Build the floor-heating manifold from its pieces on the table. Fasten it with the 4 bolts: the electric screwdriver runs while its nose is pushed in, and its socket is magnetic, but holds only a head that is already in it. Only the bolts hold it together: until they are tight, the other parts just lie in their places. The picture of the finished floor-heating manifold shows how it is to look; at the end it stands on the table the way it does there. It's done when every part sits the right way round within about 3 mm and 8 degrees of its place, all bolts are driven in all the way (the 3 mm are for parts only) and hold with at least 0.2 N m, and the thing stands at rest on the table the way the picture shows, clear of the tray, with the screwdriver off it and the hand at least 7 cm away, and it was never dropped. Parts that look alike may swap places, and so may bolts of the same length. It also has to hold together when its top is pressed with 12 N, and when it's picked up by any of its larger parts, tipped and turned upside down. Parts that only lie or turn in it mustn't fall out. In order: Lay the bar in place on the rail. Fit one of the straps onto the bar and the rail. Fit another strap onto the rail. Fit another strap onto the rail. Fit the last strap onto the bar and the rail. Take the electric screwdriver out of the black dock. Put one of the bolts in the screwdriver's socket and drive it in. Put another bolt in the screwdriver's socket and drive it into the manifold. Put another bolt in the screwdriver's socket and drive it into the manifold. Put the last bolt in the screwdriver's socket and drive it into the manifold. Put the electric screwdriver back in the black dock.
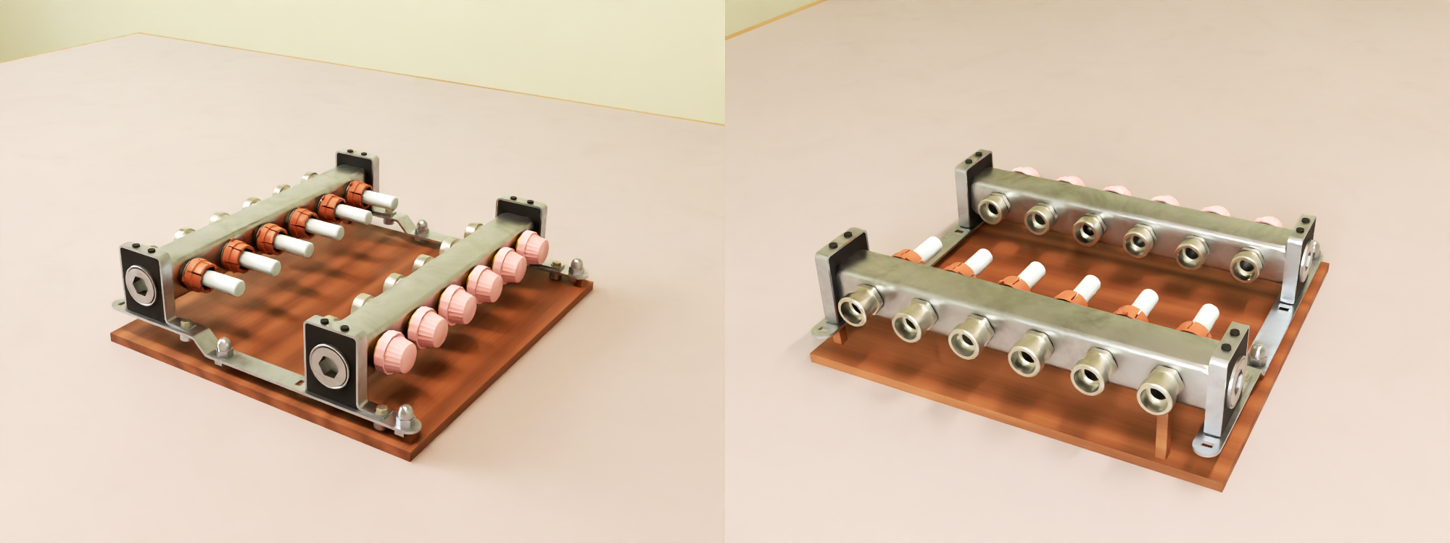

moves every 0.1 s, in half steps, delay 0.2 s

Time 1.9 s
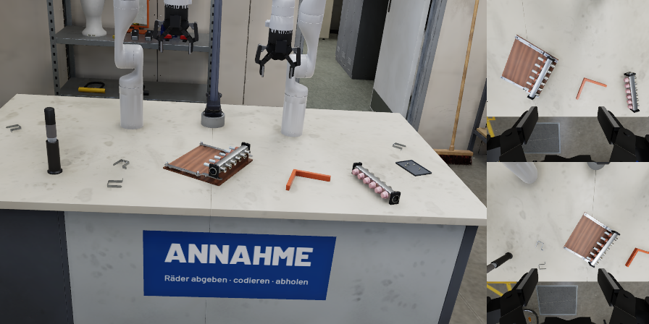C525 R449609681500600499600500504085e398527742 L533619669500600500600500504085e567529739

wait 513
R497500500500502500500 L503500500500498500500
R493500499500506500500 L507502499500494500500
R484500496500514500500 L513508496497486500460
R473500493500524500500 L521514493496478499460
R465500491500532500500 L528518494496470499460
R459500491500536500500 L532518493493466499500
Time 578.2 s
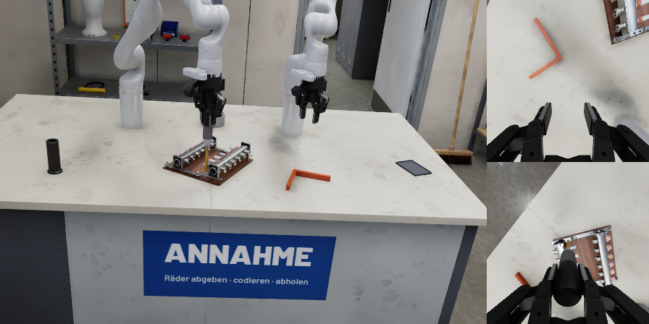C525 R480651640501600500427501569031e441548706 L565656677500600500433500574050e581531739

hold
hold
hold
hold
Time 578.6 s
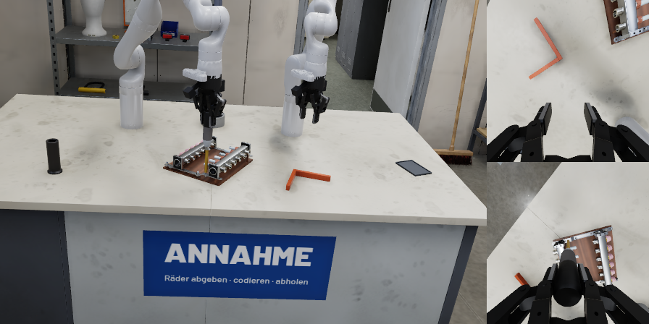C525 R480652639501600500427501569031e442549705 L565656677500600500433500574050e581531739

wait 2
R501498499
hold
R501500499
R500502500
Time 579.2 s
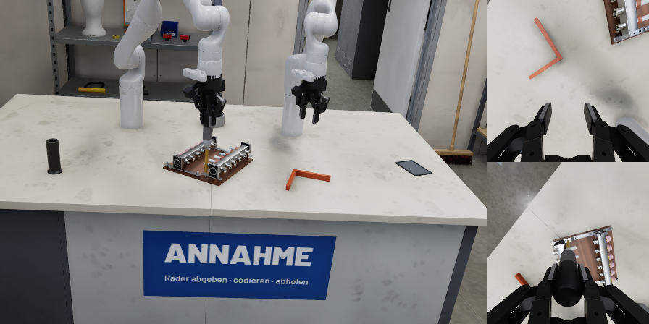C525 R480651639501600500427501569031e442549705 L565656677500600500433500574050e581531739

hold
hold
R501498501
hold
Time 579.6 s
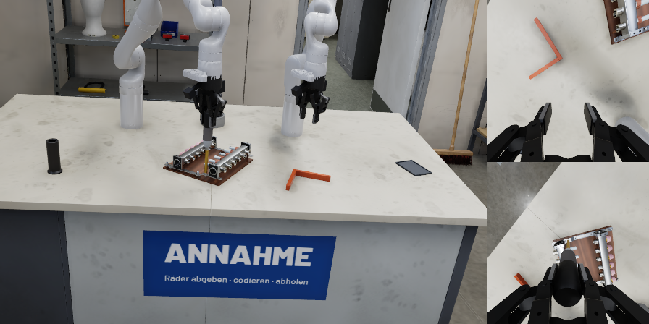C525 R480652639501600500427501569031e442549705 L565656677500600500433500574050e581531739

hold
R500500500
hold
hold
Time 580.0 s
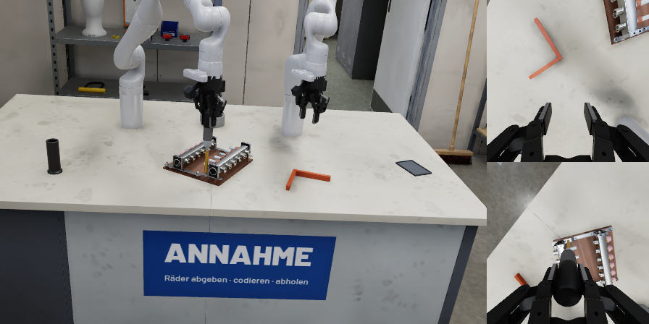C525 R480652639501600500427501569031e442549705 L565656677500600500433500574050e581531739

R500502500
R500504500
R500506500
R499508501
hold
R499510501
R500510500
R500512500
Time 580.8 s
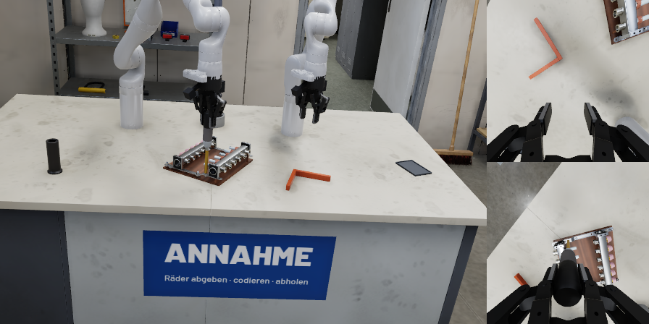C525 R480652639501600500427501569031e442549705 L565656677500600500433500574050e581531739

R500512500
hold
R500514503
hold
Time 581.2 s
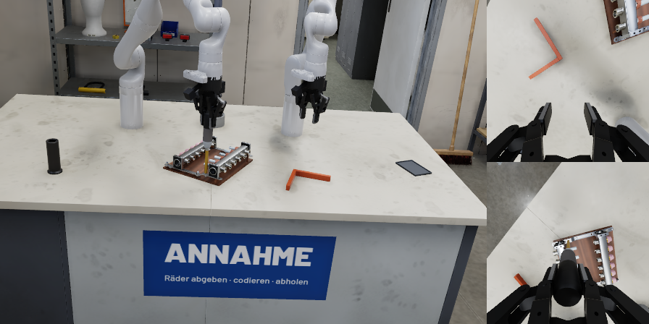C525 R480653639501600500427500569031e442550704 L565656677500600500433500574050e581531739

hold
hold
hold
hold
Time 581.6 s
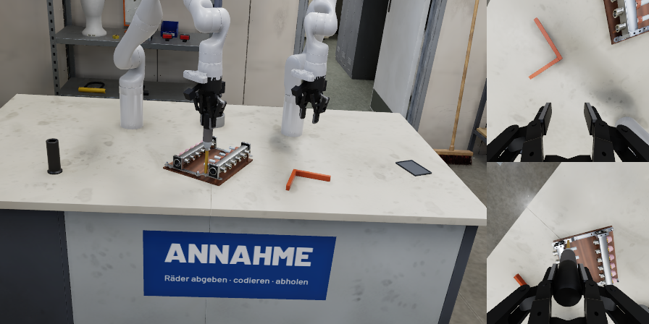C525 R480653639501600500427501569031e442550705 L565656677500600500433500574050e581531739

hold
hold
hold
hold
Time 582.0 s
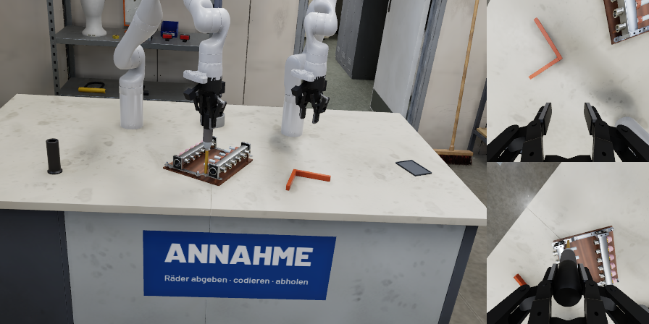C525 R480653639501600500427501569031e442550705 L565656677500600500433500574050e581531739

hold
R500512500
hold
hold
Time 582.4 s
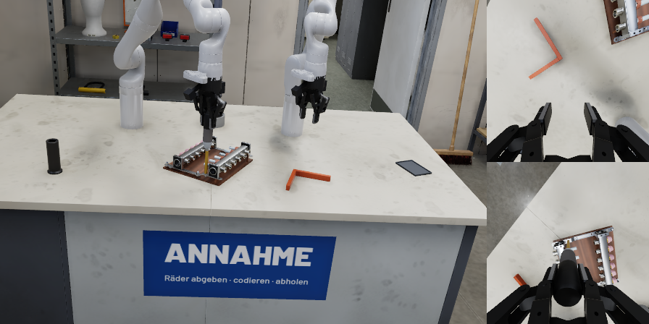C525 R480653639501600500427501569031e442550705 L565656677500600500433500574050e581531739

hold
hold
hold
hold
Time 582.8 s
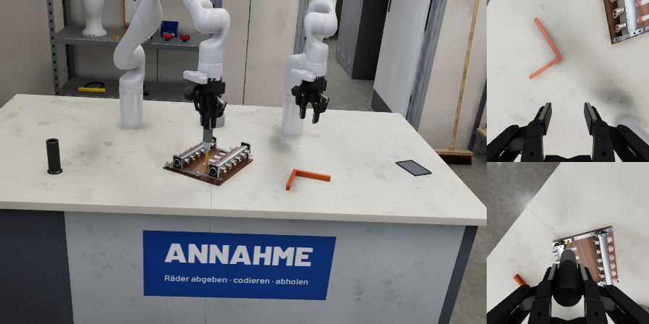C525 R480653639501600500427500569031e442550704 L565656677500600500433500574050e581531739

hold
hold
hold
hold
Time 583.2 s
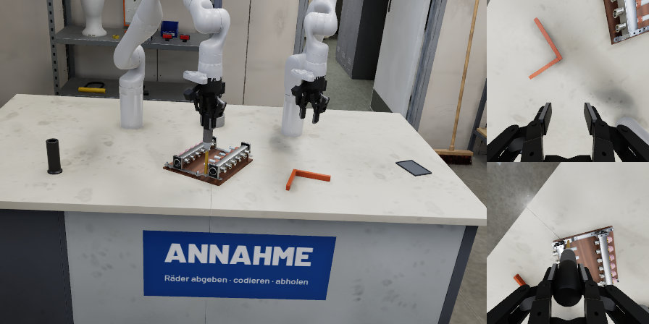C525 R480653639501600500427500569031e442550704 L565656677500600500433500574050e581531739

hold
hold
hold
hold
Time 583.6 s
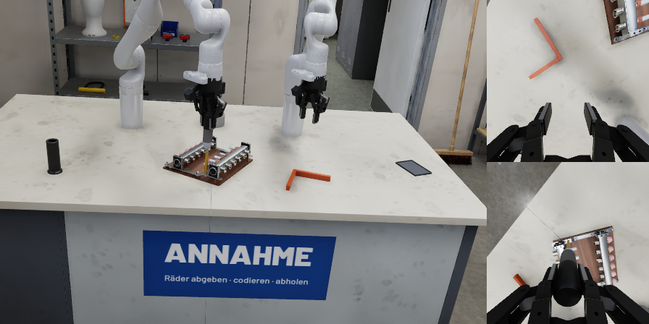C525 R480653639501600500427500568031e442550704 L565656677500600500433500574050e581531739

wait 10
R500508503
R500506503
R500500503
R500494500
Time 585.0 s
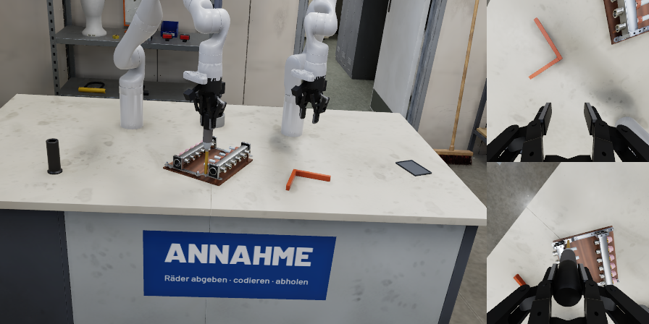C525 R480653639501600500427500569031e442550704 L565656677500600500433500574050e581531739

R499486501
R500476503
R500454500
R499444496
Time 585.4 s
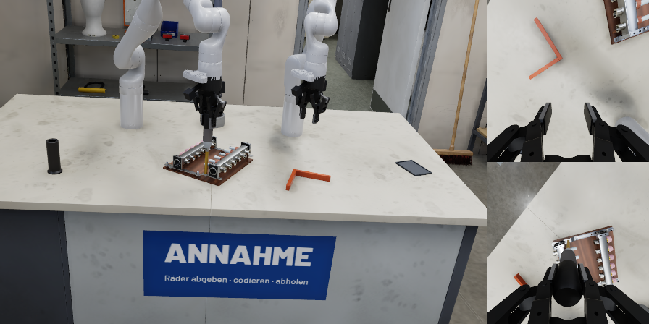C525 R480653639501600500427501569031e442549705 L565656677500600500433500574050e581531739

R497438494
R499436496501500499500
R500450497
R499470499
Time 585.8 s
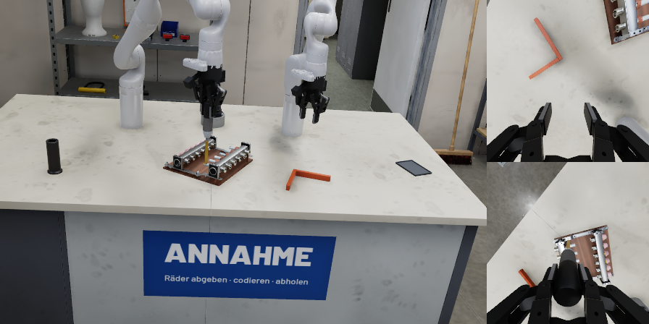C525 R480642639501600500427501569031e440548706 L565656677500600500433500574050e581531739

hold
hold
hold
R501498501
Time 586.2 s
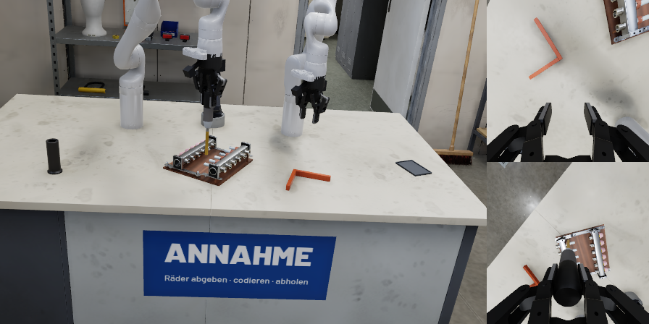C525 R480635638501600501427501569031e439547706 L565656677500600500433500574050e581531739

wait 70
R499498499
R490496499500498500500
R479496499500496500500
R456494499500490500500
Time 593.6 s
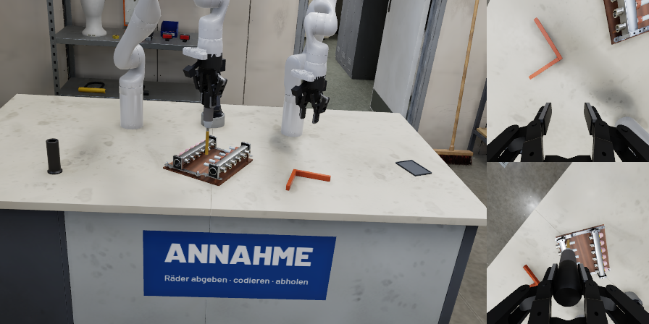C525 R480635638501600501427501568031e439547706 L565656677500600500433500574050e581531739

R432492501500484500500
R412488501500480500500
R407484501499478499500
R405486500500478500500
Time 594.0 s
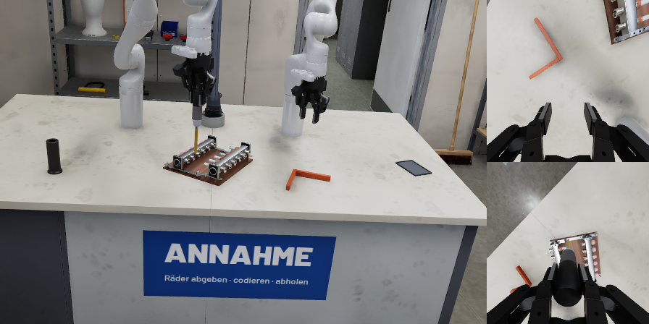C525 R469634639501600501421500562031e434544707 L565656677500600500433500574050e581531739

R405486497500478500500
R404486498501478501500
R404486498500478500500
R404488498500478500500
